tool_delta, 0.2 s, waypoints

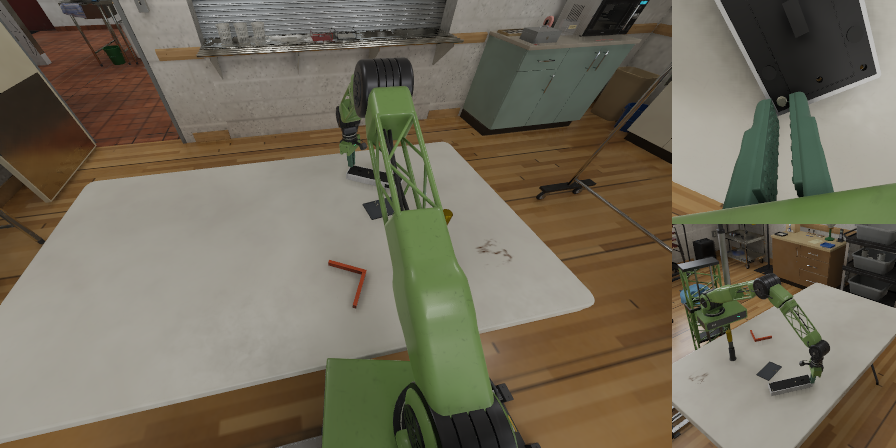R 76 716 1022, 11 99 -5, -51 1 -86, 11. Base. Head 2 48. Camera 747, 0 74 67, 100 0 0

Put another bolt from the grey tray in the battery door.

R502501484 B500500500
